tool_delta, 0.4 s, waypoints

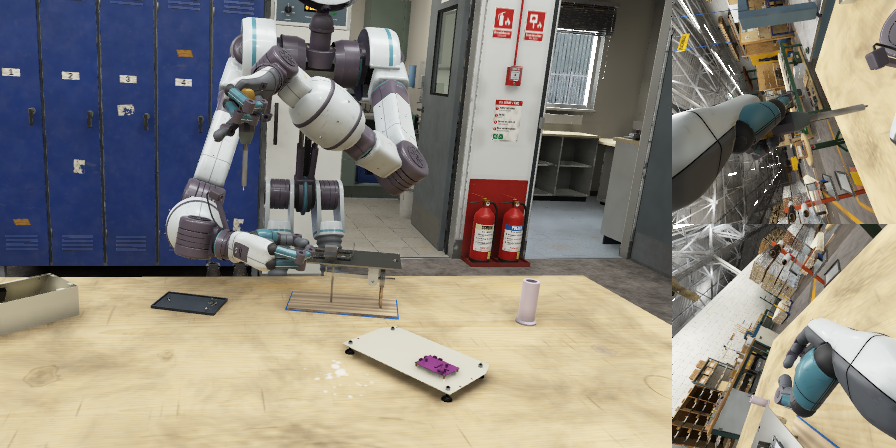R -29 351 1205, 94 1 34, 33 13 -93, 4, tips 24 41 133, 27 76 135, 9 55 93. L -132 97 1166, 49 41 -77, 82 9 57, 0, tips 84 -118 98, 32 -52 99, 8 -47 77. Base. Camera 532, 2 24 97, 100 -6 0

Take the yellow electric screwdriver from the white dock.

R500500499500500500500t500500500i499500500m500500499 L499501499500500499500t499500500i500500495m500497496
